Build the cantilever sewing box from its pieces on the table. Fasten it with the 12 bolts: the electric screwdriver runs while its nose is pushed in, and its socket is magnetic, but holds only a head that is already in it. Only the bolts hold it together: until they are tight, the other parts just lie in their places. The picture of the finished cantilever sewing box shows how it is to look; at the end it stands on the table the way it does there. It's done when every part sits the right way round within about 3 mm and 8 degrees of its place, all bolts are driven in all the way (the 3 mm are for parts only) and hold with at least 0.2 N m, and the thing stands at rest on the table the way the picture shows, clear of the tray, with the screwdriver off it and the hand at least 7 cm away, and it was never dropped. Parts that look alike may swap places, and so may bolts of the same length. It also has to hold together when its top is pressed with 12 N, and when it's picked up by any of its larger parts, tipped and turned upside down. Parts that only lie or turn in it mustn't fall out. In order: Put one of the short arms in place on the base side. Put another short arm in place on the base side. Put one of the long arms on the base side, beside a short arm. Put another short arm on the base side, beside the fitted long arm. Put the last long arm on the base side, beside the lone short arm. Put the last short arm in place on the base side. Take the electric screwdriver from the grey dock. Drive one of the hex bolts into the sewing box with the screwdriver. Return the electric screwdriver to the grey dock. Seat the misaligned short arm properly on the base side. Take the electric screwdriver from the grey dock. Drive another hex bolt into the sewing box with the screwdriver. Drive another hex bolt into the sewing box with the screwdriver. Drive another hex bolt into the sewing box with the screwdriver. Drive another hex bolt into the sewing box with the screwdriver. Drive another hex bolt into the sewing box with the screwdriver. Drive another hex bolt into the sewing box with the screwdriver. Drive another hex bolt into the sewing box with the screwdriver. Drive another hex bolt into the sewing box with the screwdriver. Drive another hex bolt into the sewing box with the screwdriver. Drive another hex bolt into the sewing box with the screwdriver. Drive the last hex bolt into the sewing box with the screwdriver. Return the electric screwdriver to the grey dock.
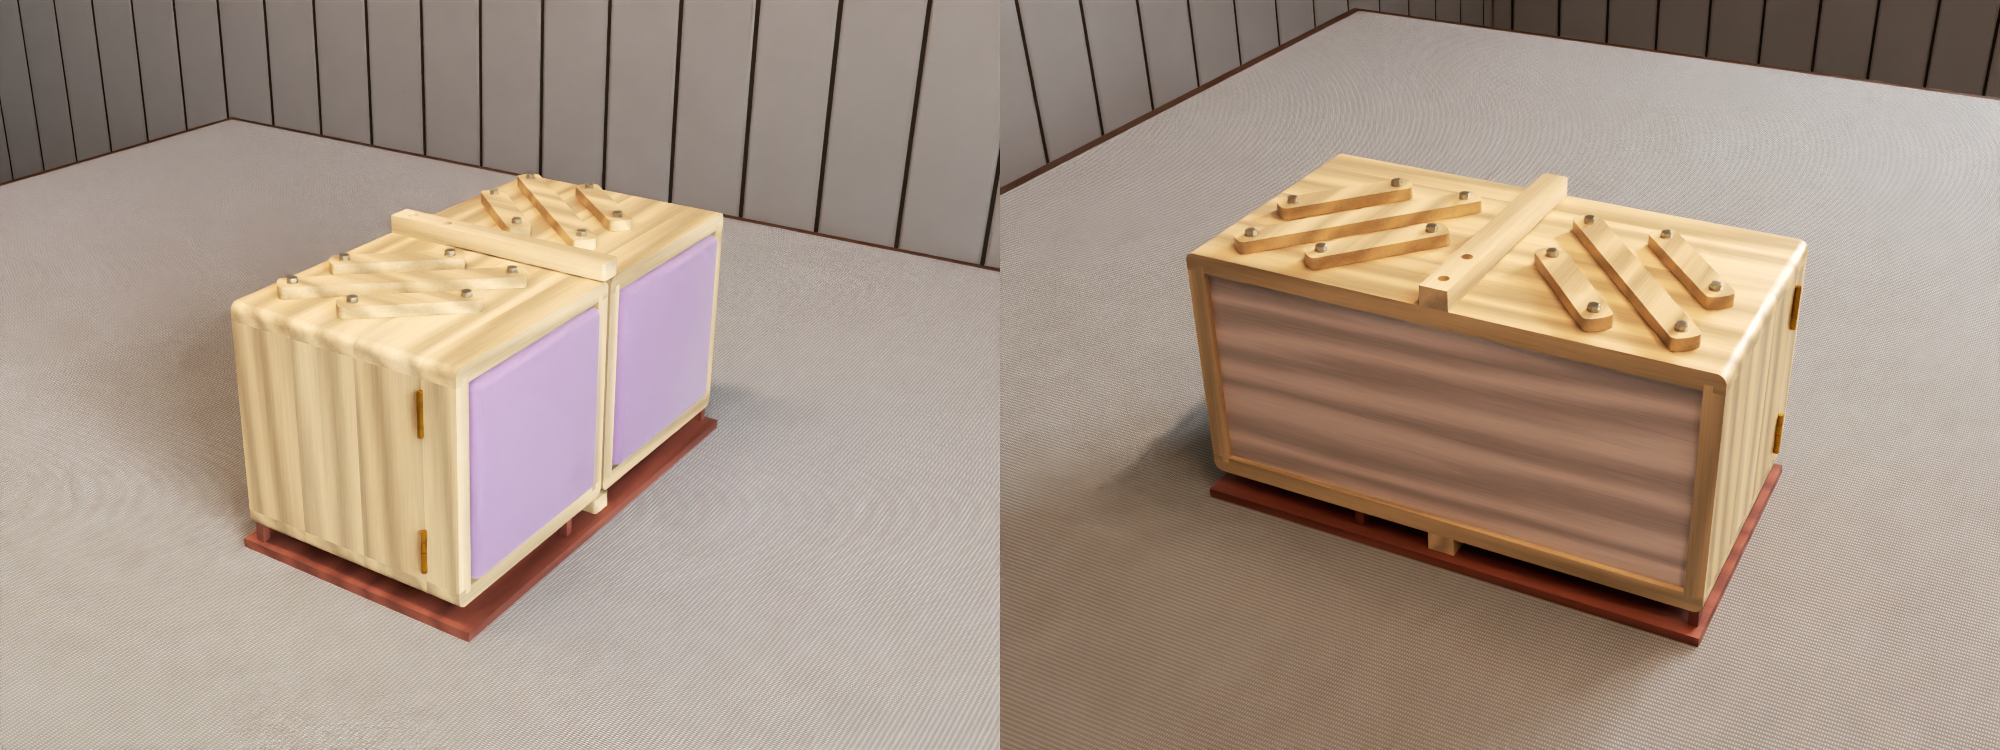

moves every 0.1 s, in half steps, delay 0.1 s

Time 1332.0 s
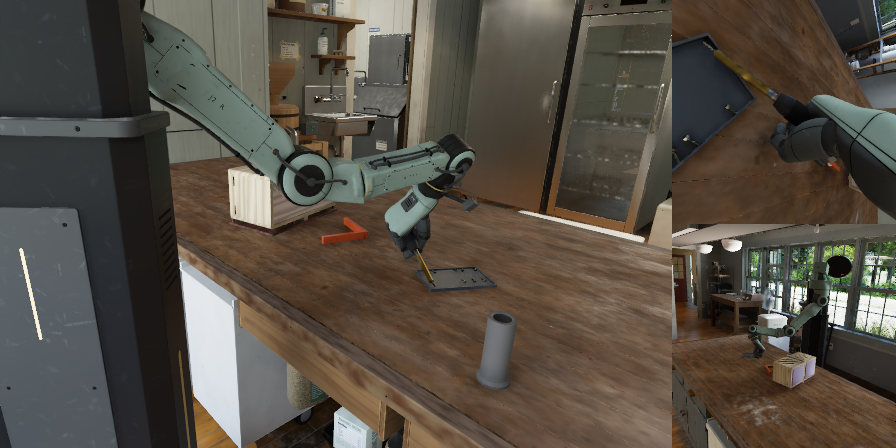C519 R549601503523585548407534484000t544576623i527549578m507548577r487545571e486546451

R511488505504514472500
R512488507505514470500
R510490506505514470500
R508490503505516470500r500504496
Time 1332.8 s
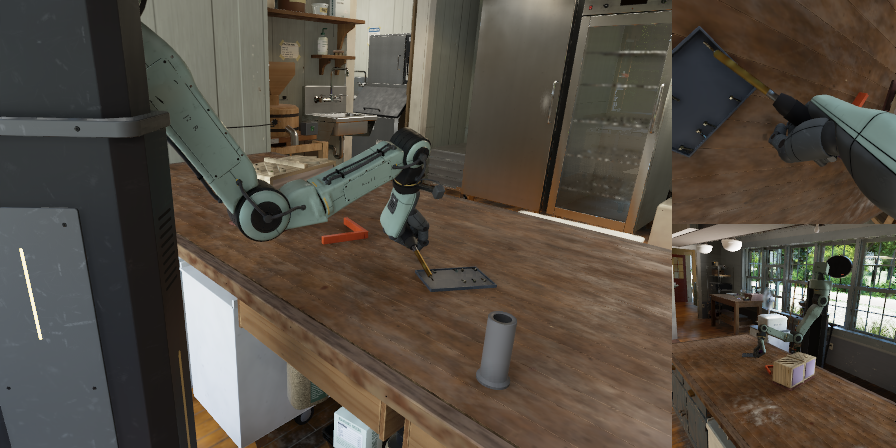C519 R556596505565562544429570504000t544576623i527549578m507548578r487545571e467562447

Rm499508494
R498498499499502497500
hold
hold
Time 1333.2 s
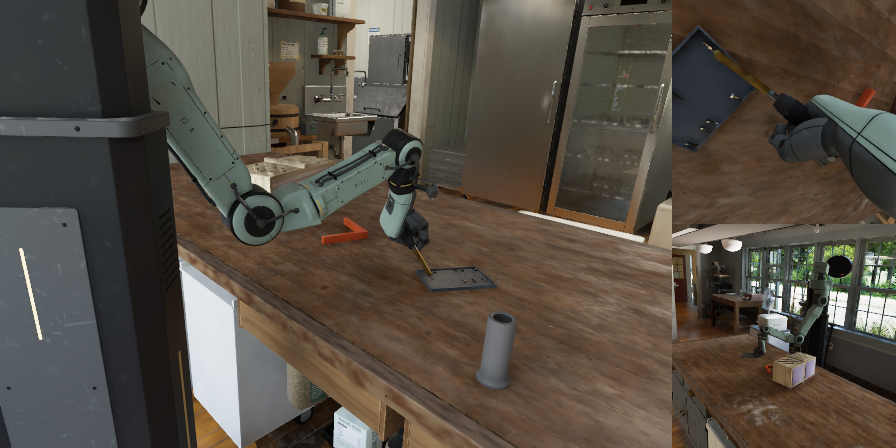C519 R556596505569559543433574506000t544576623i527549578m506548578r487545571e464563446

R500498500m500508494
Rr499504496
hold
hold
Ri501507493
hold
hold
Rm501508494
hold
hold
hold
Ri501507492
hold
hold
Rm499508494
Rr500505495
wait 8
Rr500505496
Ri500507492
hold
hold
Rm500507493
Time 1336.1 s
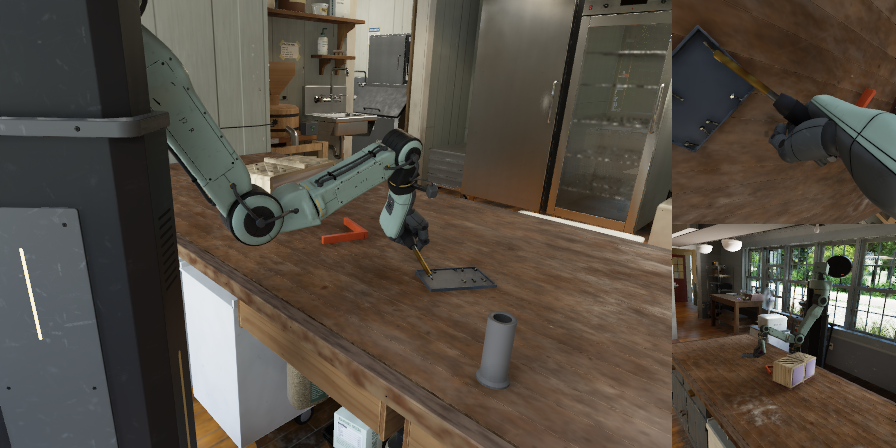C519 R556596506569559543433574506000t544576623i527549578m507548577r487545571e464563446

hold
Ri501507492
hold
hold
Rm501508494r499504496
hold
hold
Rm500508494
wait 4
R500498500
R503500499499502502500m499508494r500505496
R508502498499504502500
R512504496499506502500
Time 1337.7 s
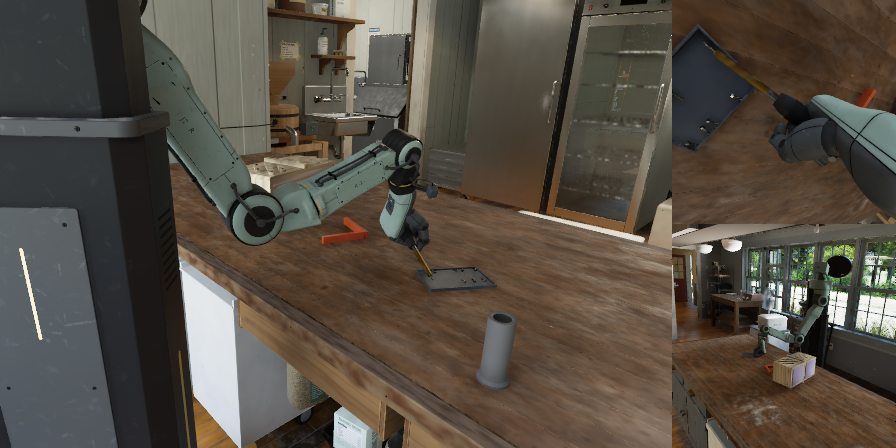C519 R557596506569559542433574506000t544576623i527549578m507548577r487545571e464563446

R516504493499510502500
R518504494500512500500
R519504496500510500500
R518506494500510500500
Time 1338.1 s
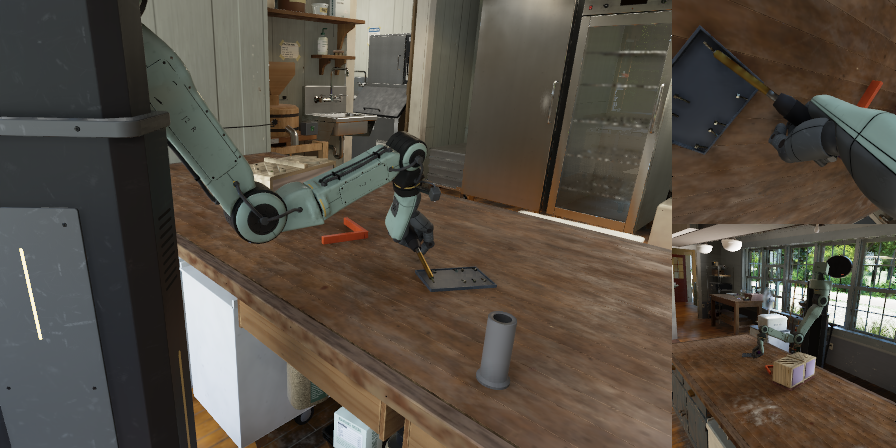C519 R560597504572559538434574511000t544576623i527549578m507548577r487545571e466562446

R513506494500508500500i501507492
R504504493
R501500494m500508495
R500500496
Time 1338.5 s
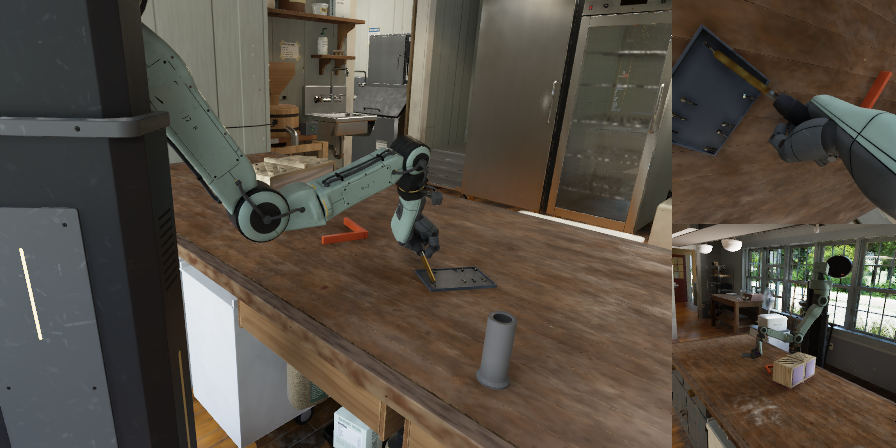C519 R563599503574558534434574515000t544576623i527549578m507548577r487545571e467562446

R500500496
R501500494
R501498494
hold
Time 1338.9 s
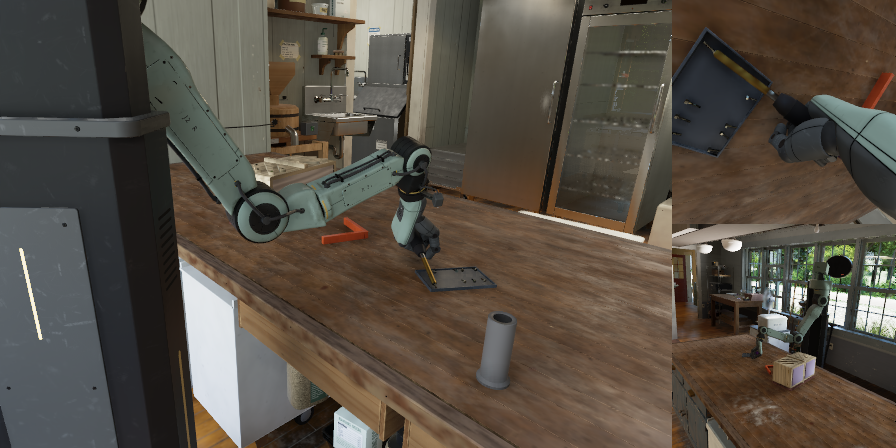C519 R564599502574558534434574515000t544576623i527549578m507548578r487545571e467562446

R499498497
R498498496
Rm501508494
R498496499r499504496
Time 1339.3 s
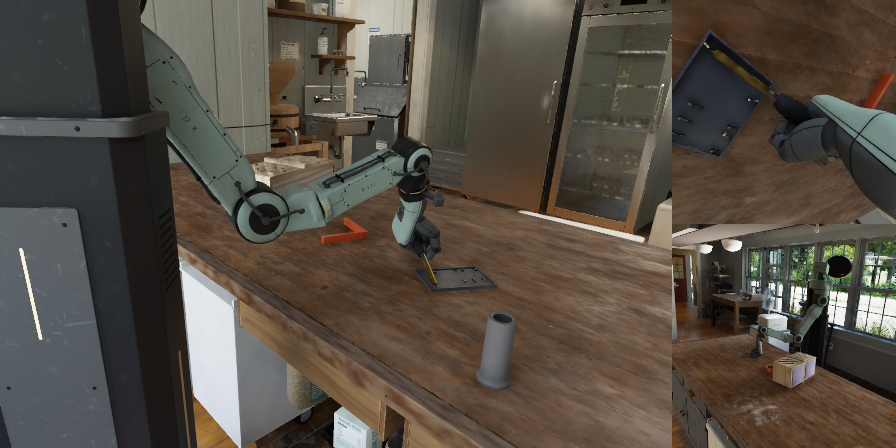C519 R564599501574558534435574515000t544576623i527549578m507548578r487545571e466562445

R498496499501500503500
R498496499
hold
R498496499m500508494
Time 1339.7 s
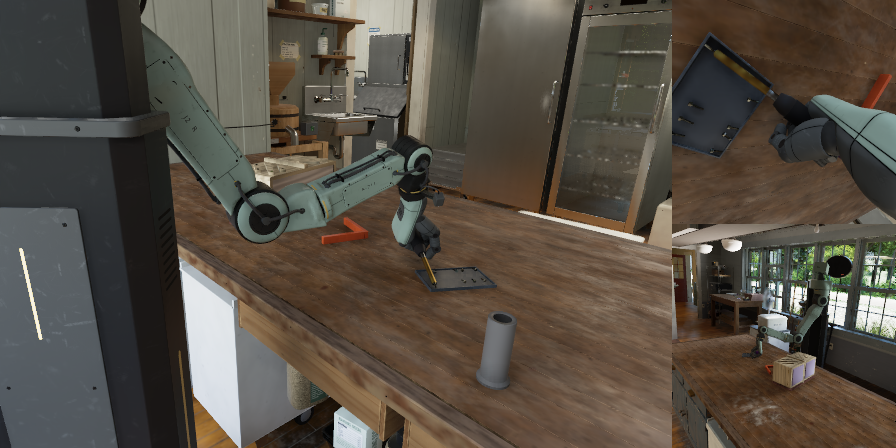C519 R564599501573559534434574515000t544576623i527549578m508548578r486545571e467562445

R497496501
R498498503
R497498508m499508494
R497494508
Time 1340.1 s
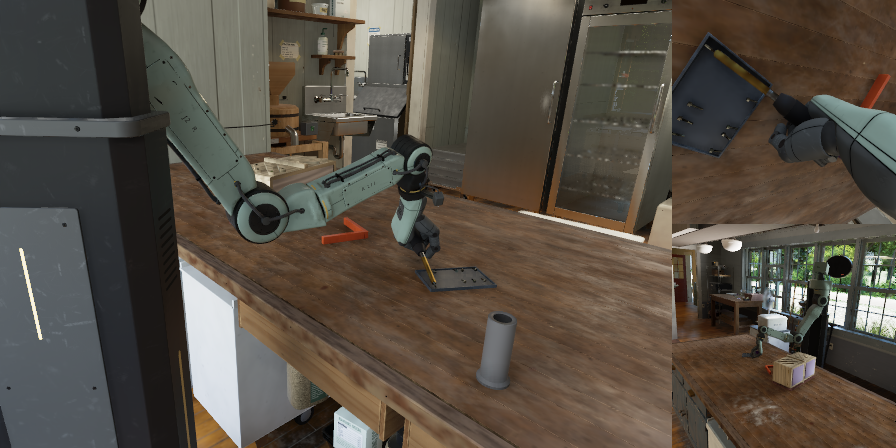C519 R563598501573559534434574515000t544576623i527549578m507548578r486545571e467562445

R497492508
R497492508
R496494507
R496494507
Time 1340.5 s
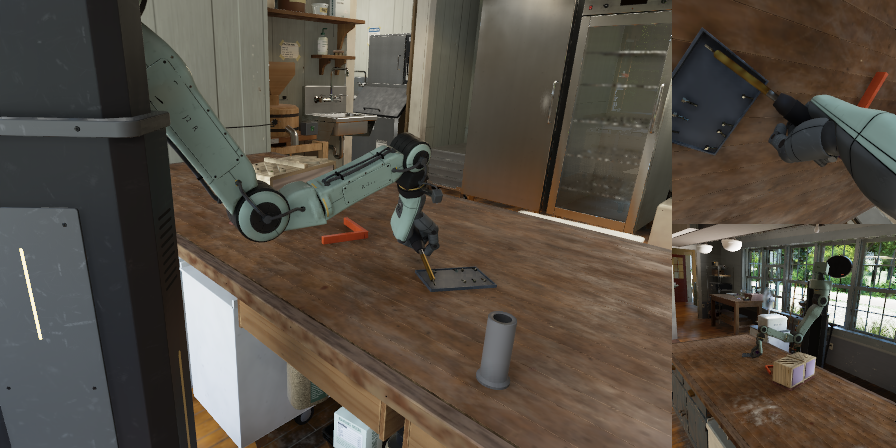C519 R563597503573559534434574515000t544576623i527549578m507548578r486545571e467562446

R497494505
hold
Rr500505496
hold
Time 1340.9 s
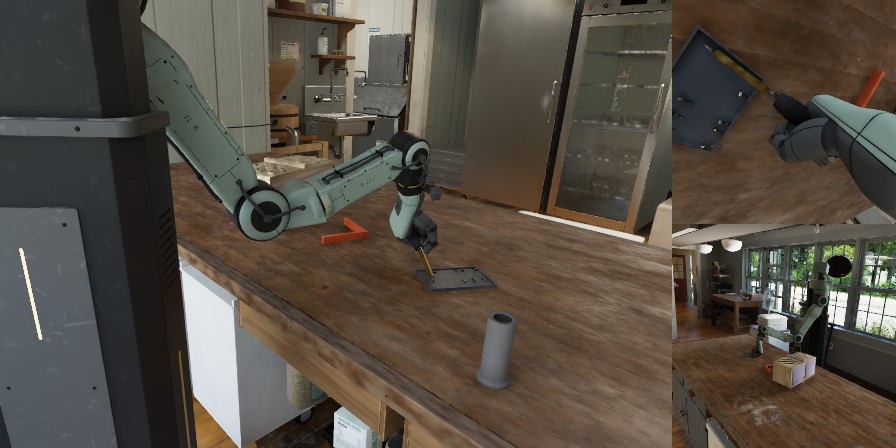C519 R563596504573559534434574515000t544576623i527549578m507548578r487545571e467562447

Rm500507493
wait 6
Rm500508494r500504495
hold
hold
hold
hold
hold
Rr500505496
hold
hold
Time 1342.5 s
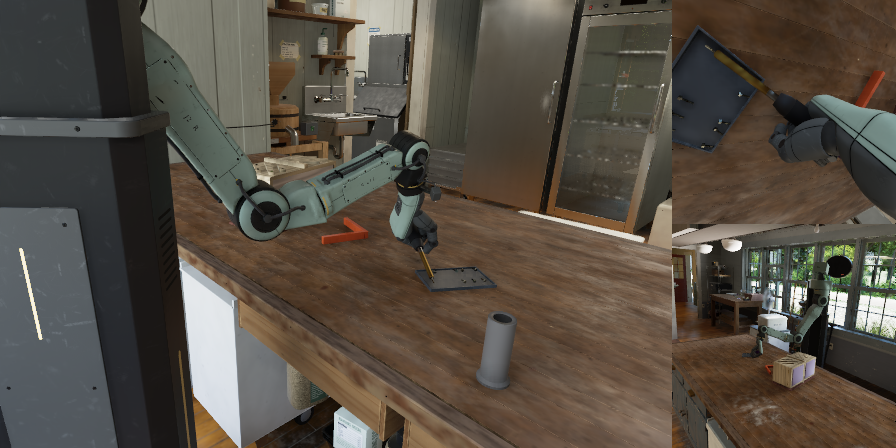C519 R563596504573559534434574515000t544576623i527549578m507548577r487545570e467562447

Rm500508495r499505496
hold
hold
hold
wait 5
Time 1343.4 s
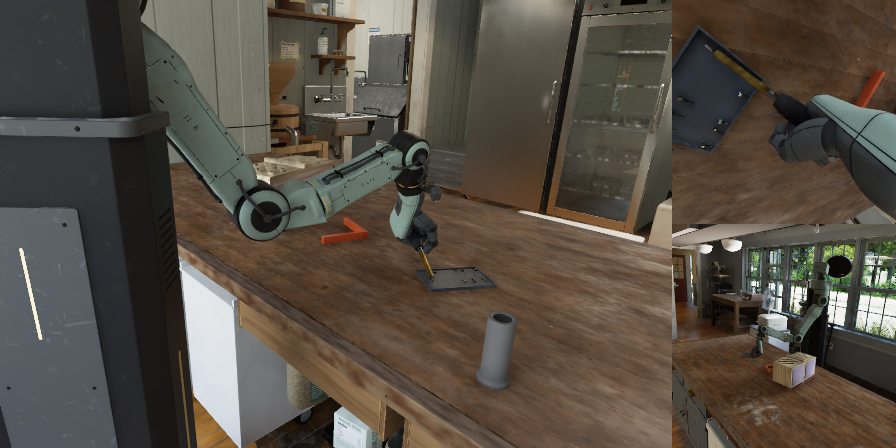C519 R563596504573559534434574515000t544576623i527549578m507548578r487545571e467562447

hold
hold
Rm500508494
hold
hold
hold
hold
Rr500505496
hold
hold
hold
hold
hold
Rr499505496
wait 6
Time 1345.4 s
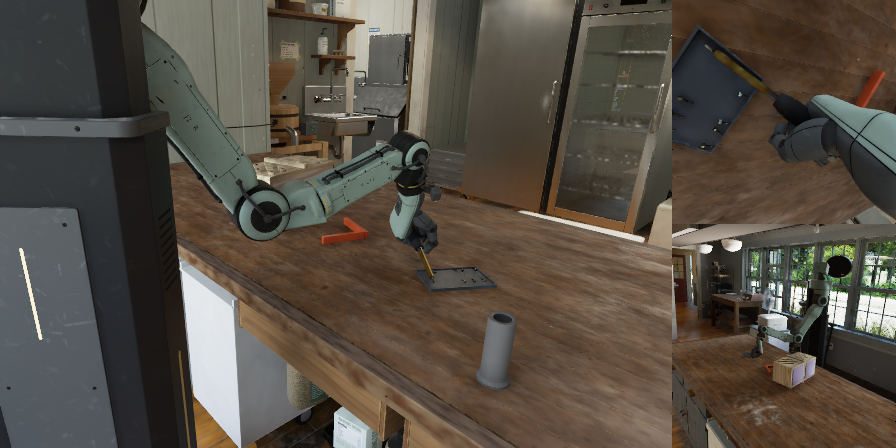C519 R563596504573559534434574515000t544576623i527549578m507548578r486545571e467562447

hold
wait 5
R499496502m500507493
R494488510498502499500
R487474520498506496500
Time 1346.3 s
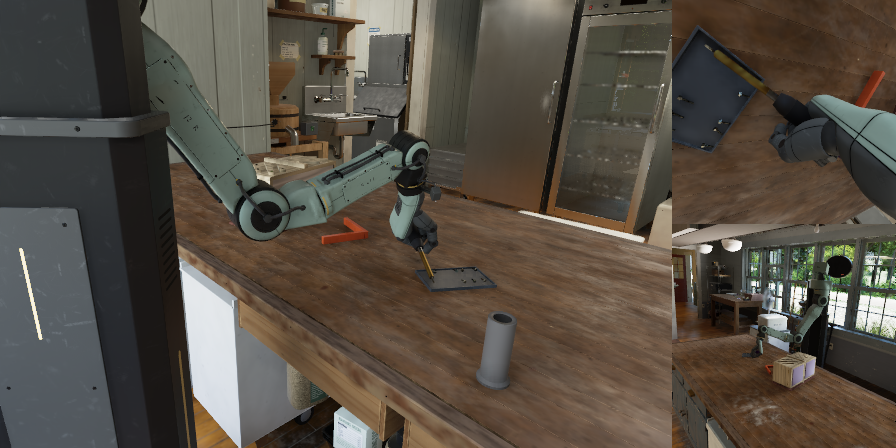C519 R562596504573559534434574515000t544576623i527549578m507548578r486545571e467562447

R477454537496514495500
R467436553495518492500m500508494
R462430561495520490500
R458430563497520489500
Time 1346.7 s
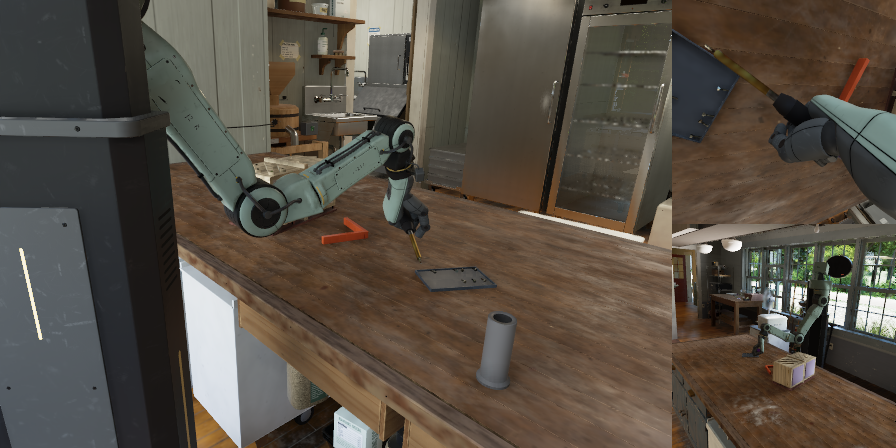C519 R558587512579556526439577519000t544576623i527549578m507548577r486545571e465561452

R457428561501520487500
R458428556502522485500
R456430555504520486500
R455432557507518485500
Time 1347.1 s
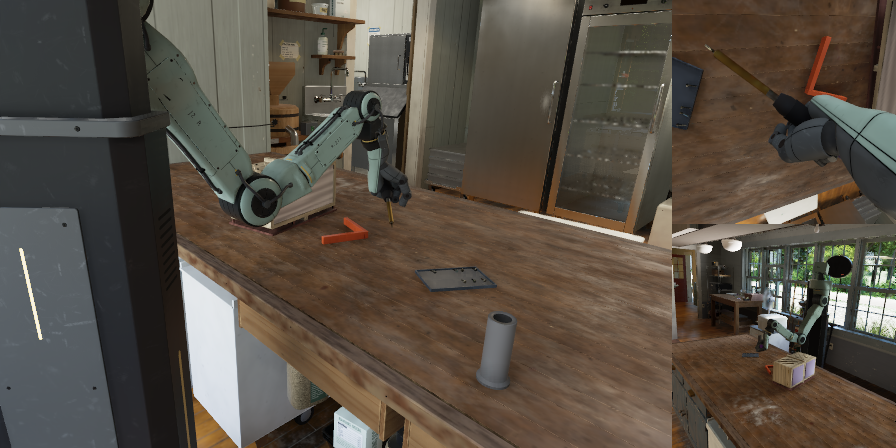C519 R549571525588547513452583528000t544576623i527549578m507548577r486545571e460559462

R453430556510518485500r500505496
R452428555511518486500
R449428551514518485500
R447430547515516483500
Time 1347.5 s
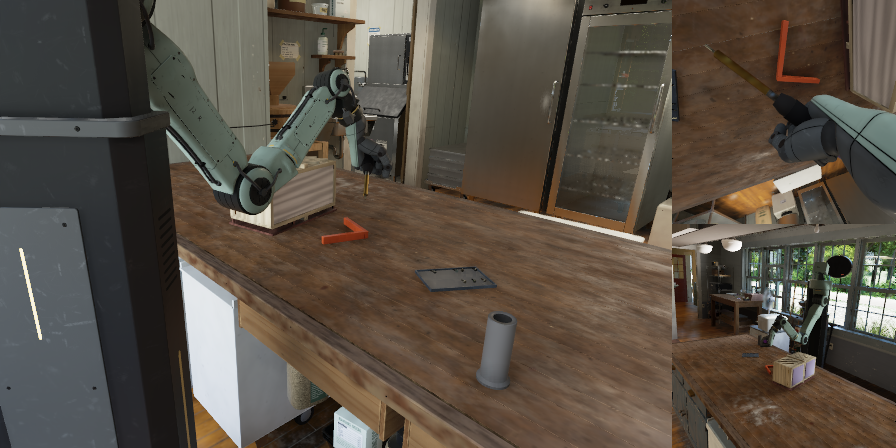C519 R539555537594535503467585540000t544576623i527549578m507548577r487545571e455557472

R445432543517516485500
R441434541518516486500
R437434541521514485500
R433438539524512484500
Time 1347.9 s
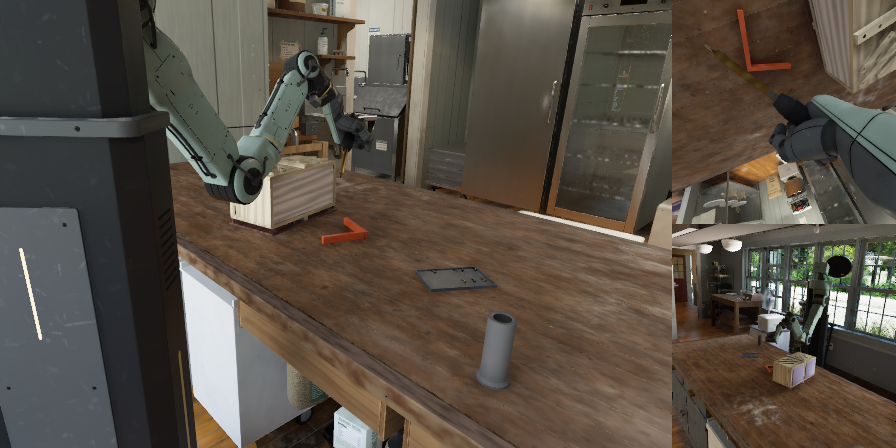C519 R527539546597523494483582554000t544576623i527549578m507548577r487545571e448554480

R430442537526512485500m500508495r500504496
R428446535527512486500
R429452531530510486500
R431456528530508486500
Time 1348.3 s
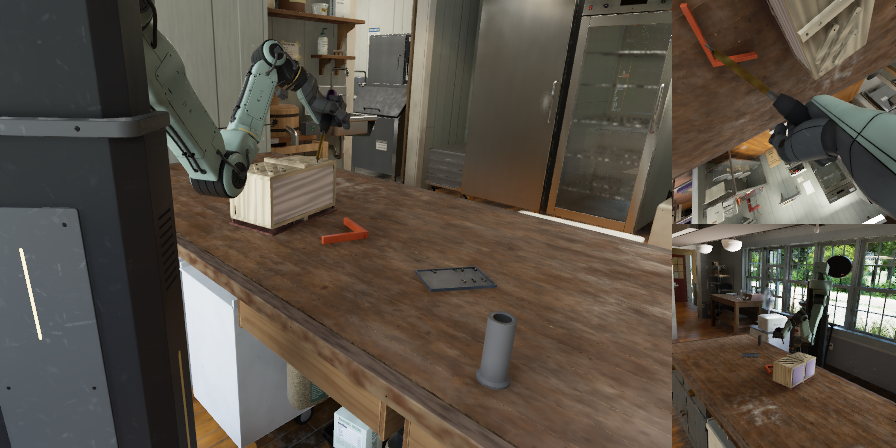C519 R512526555598514489498571571000t544576623i527549578m507548578r487545571e439553485

R430462525531506489500
R432466526531506491500
R432474526531504491500r499504496
R433480524532502490500
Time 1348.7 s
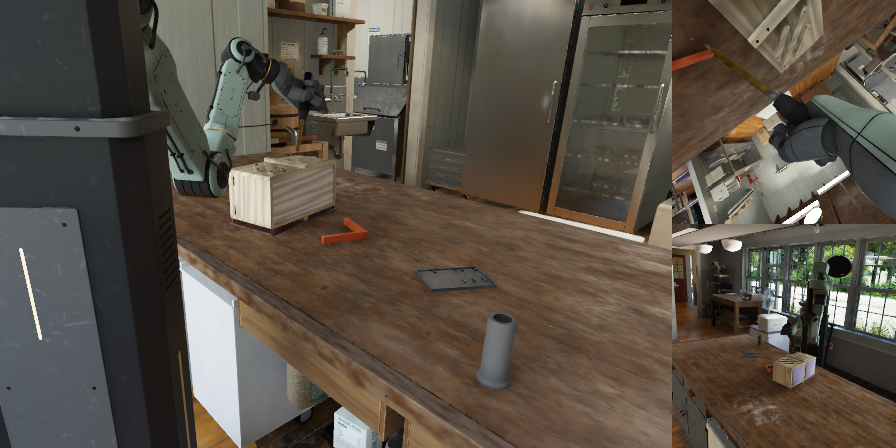C519 R497517561599507486509551585000t544576623i527549578m507548578r487545571e429554486

R432486521534502491500
R432492519535502493500
R435502518534500495500
R440510517532498494500m499508494
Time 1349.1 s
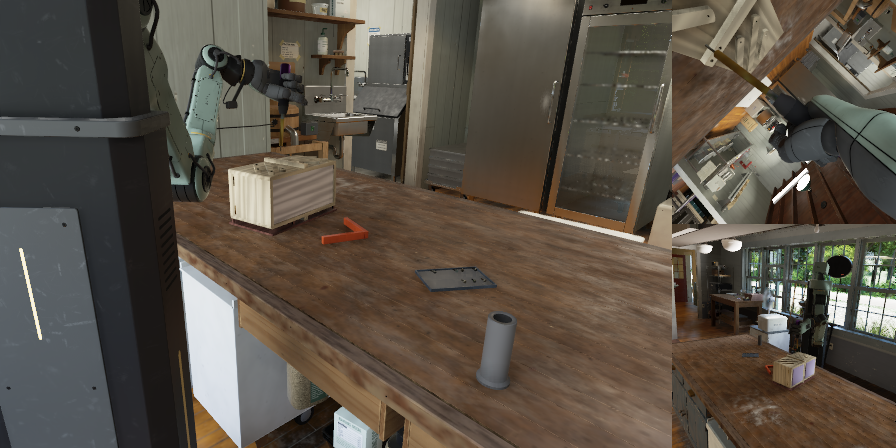C519 R482513566599504485513527595000t544576623i527549578m507548578r486545571e420557484

R453520511526498495500
R467528508518498497500
R483528504
R496524500502500501500m500508494
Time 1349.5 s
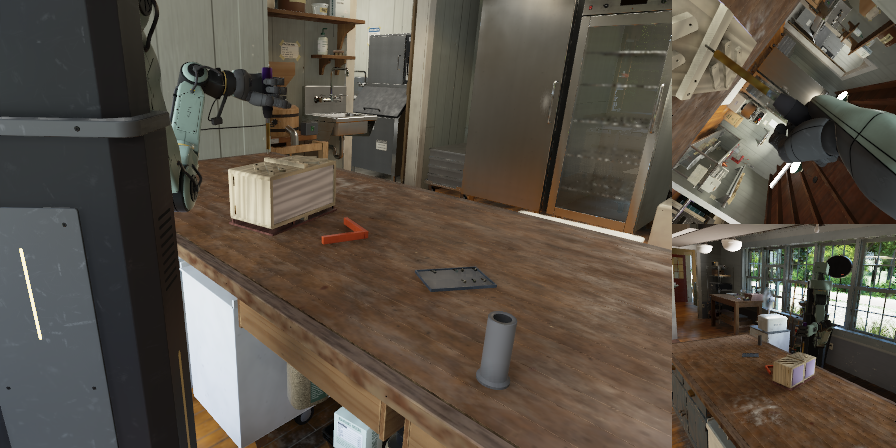C519 R471517569599504487512506599000t544576623i527549578m507548578r486545571e415561478

R501514498
hold
hold
hold
R500498500502500501500
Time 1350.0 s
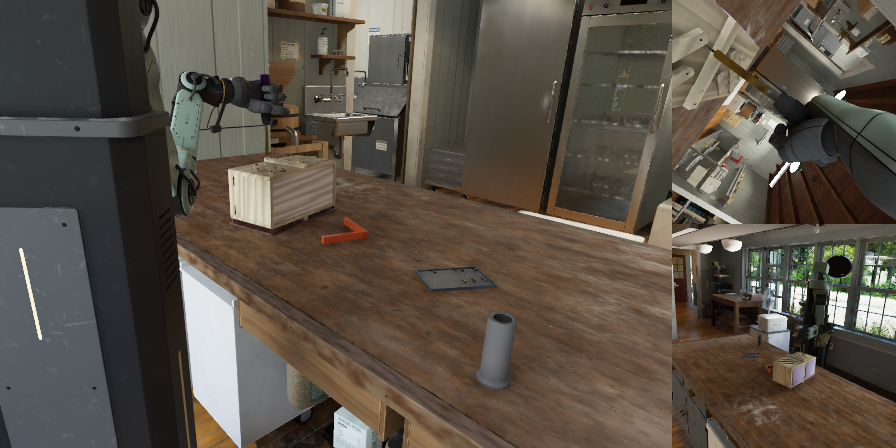C519 R470521569599503487512506599000t544576623i527549578m507548578r486545571e415562476

hold
hold
hold
hold
hold
